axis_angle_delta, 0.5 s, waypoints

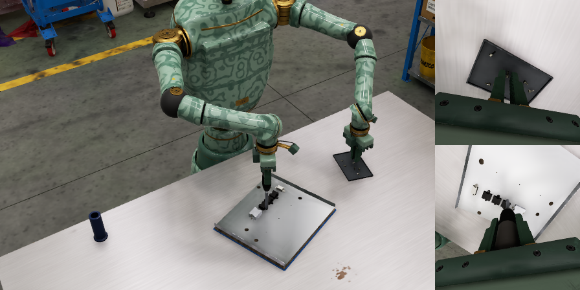R 555 -162 165, 0 1 -100, 86 -51 0, 29. L 532 252 30, 0 0 -100, 100 -2 0, 10. Base. Camera 1606 -897 1380, -68 36 -64, 51 86 -5

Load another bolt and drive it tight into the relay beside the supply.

right position: 0.0 -0.1 -0.3; rotation: -0.72 0.69 0.01 0.4; gripper: 0.0
left position: 0.1 0.6 0.3; rotation: 0.00 0.00 1.00 6.5
base: 0.0 0.0 0.0
